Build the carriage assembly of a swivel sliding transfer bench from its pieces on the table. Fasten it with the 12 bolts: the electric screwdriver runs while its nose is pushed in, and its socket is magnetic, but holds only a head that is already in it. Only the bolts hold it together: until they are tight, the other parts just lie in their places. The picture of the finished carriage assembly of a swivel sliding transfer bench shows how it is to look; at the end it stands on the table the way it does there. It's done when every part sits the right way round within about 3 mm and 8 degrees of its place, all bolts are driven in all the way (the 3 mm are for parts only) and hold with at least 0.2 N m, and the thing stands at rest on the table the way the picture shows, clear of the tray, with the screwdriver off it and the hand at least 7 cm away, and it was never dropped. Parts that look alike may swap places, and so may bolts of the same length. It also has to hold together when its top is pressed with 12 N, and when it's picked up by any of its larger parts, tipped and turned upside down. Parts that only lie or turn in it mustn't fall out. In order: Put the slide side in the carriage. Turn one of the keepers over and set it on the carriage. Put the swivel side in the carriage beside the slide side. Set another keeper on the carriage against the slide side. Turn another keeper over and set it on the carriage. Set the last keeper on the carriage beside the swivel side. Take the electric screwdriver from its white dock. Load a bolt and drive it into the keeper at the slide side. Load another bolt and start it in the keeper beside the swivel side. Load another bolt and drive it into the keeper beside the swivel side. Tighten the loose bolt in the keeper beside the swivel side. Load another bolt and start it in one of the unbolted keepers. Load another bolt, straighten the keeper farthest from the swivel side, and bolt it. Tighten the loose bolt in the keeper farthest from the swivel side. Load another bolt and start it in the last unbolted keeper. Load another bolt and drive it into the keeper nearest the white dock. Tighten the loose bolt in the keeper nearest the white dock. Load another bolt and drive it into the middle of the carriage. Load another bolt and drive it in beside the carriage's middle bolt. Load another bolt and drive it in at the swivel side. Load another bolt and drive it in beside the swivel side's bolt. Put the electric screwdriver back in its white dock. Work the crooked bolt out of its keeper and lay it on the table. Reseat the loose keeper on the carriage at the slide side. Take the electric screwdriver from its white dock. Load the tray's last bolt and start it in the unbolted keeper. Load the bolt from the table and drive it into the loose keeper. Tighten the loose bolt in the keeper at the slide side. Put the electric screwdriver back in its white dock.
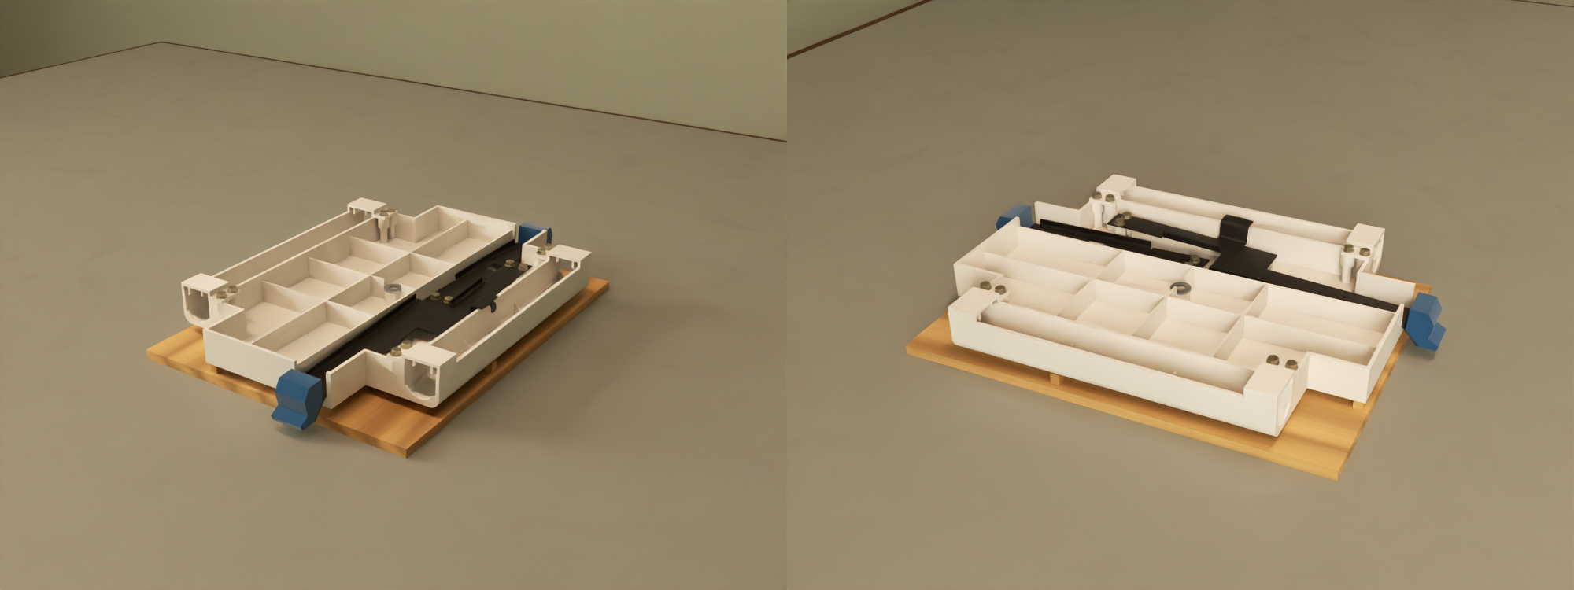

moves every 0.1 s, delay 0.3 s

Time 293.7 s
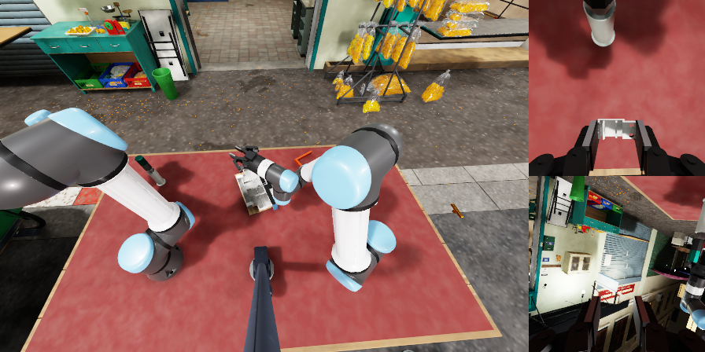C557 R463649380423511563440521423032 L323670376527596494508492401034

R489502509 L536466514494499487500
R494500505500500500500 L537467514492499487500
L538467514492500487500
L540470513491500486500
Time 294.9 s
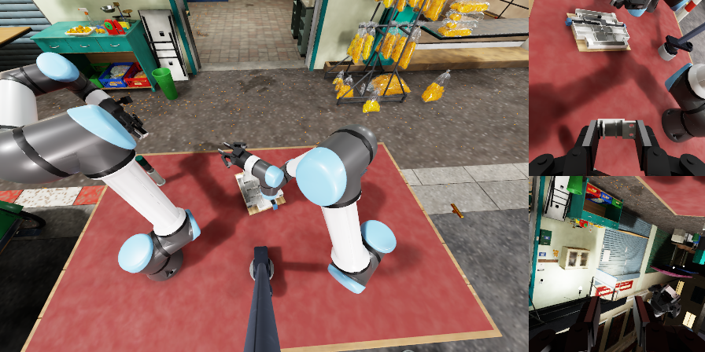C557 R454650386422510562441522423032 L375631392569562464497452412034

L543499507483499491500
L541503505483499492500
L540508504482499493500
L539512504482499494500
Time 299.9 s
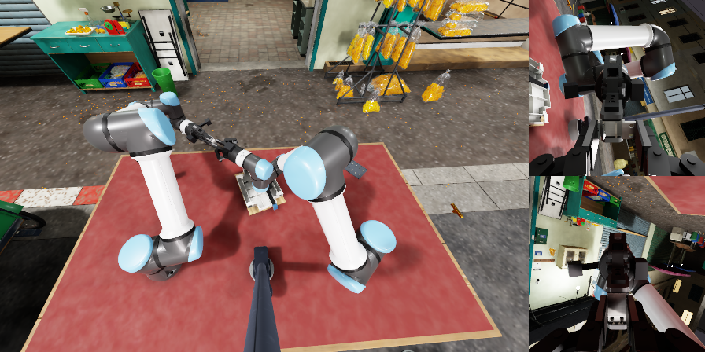C557 R444652396421508561442522422017 L439652399579491439480403488034

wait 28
L500500500500501500515
hold
hold
hold
hold
hold
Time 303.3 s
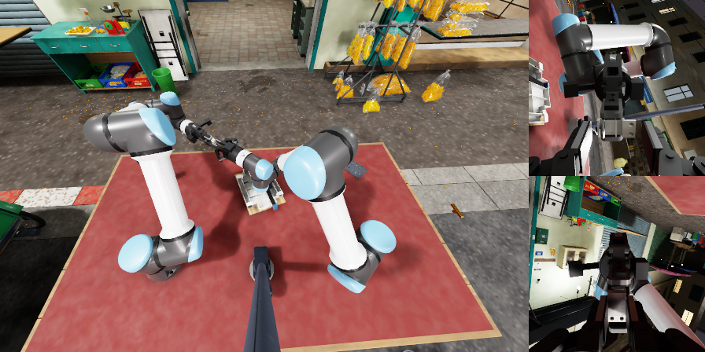C557 R444652396421508561442522422017 L439652399579491439479403488050

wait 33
L499500500
R504499497 L495500503
R510499493500500499500 L490501508
R516502492499499495500 L481502515
R520506494498497490500 L474503520
R522510498497496486500 L477502518
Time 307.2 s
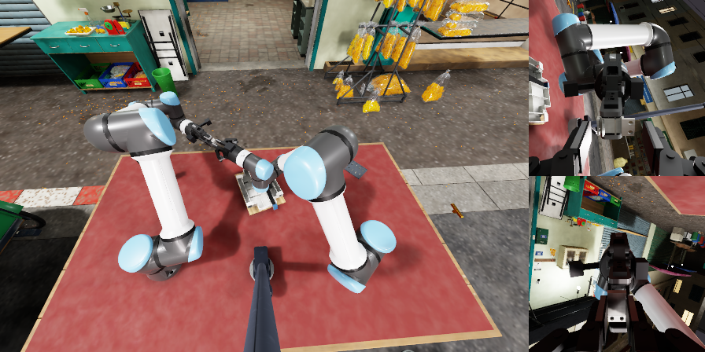C557 R445652395421509561442522422017 L437652400578491439480403488050

R522512502497496483500 L485502511
R521513503496496482500 L493501505
R521514503496496481500 L498500502
R522514503496496481500
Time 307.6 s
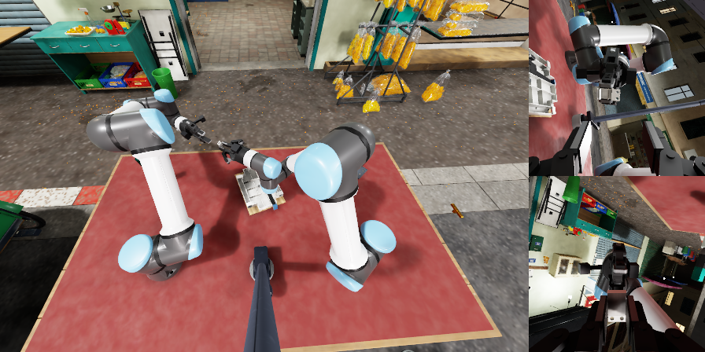C557 R454655393421522558449529419017 L428653408579492439480403487050

R522514503496496481500 L500500500
R523514504496496481500
R523514504496495481500
R522513504495495482500
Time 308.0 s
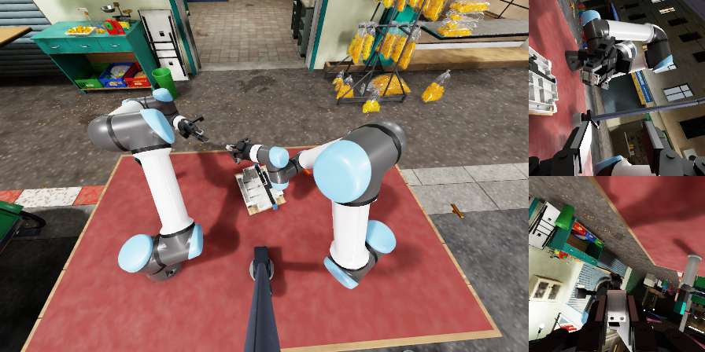C557 R463662395427545551463537415017 L427653408578491439480403488050

R521513503495495482500
R522513503495494483500
R523513503495493483500
R522513502494493483500
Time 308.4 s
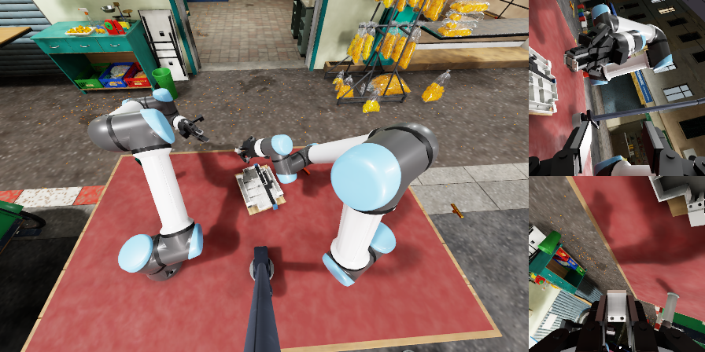C557 R473668397438566543480539410017 L427653408578491439479403488050

R522512502494493483500
R523513503493493483500
R523513503493492484500
R523513503493492484500
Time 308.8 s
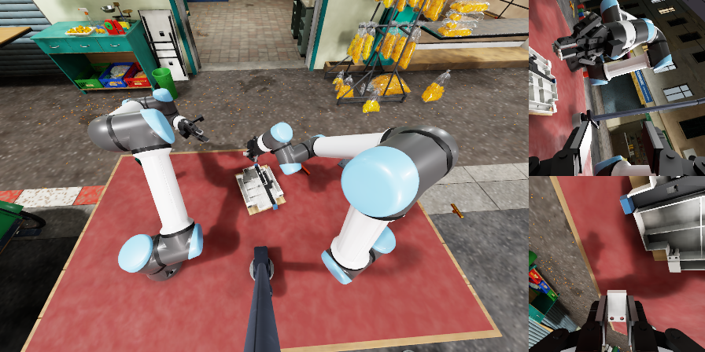C557 R483674398453583531499534406017 L427653408578491439479403488050

R522512503493492485500
R521512503493492485500
R521514503493492484500
R520517503493492485500
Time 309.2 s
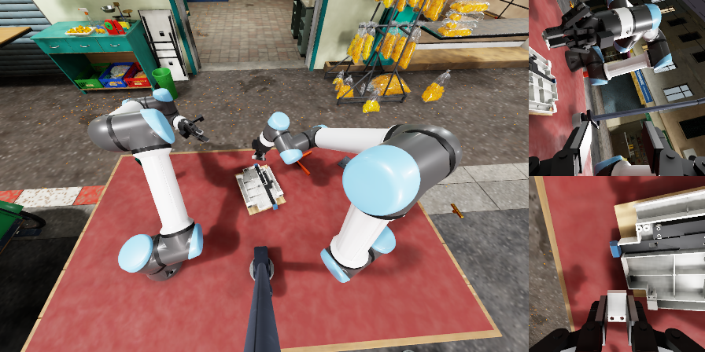C557 R493680399471594517518523404017 L427653408578491439480403488050

R518520503494493486500
R512525501496495490500
R506528500498497495500
R502525500
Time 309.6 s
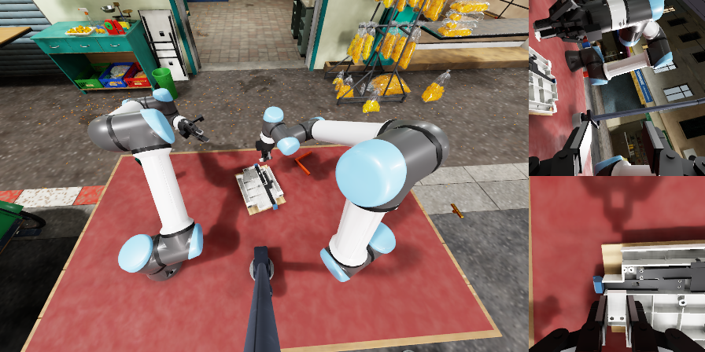C557 R503688400494600503534505406017 L427653408578491439480403488050

R501518500
R500510500
hold
hold
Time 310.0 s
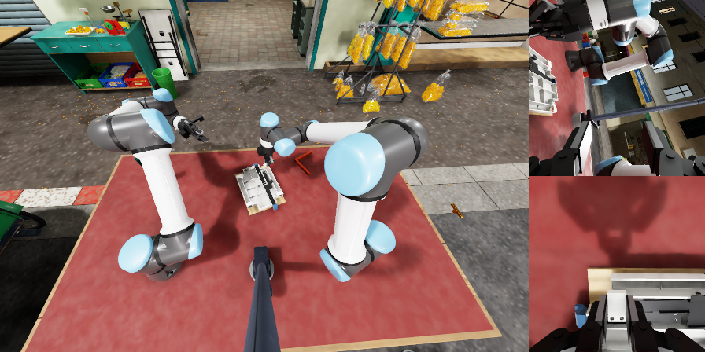C557 R504697400498600501537502407017 L427653408578491439480403488050

hold
hold
hold
hold
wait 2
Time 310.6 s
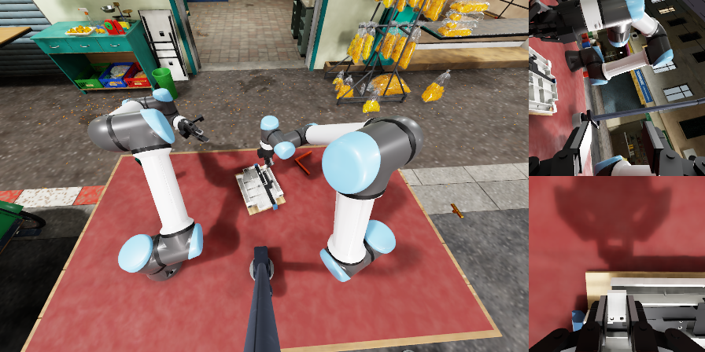C557 R504699400498600501537502407017 L427653408578491439480403488050

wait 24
R500502500
R500506499500500499500
R501508498500501499500
R500506499
R500504500
R500503500
R500503500
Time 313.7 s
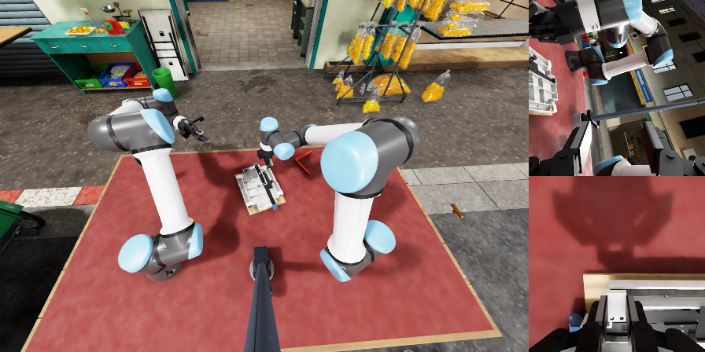C557 R505701400499600501536502407017 L427653408578491439480403488050

R500503500
R500503500
R500504500
hold
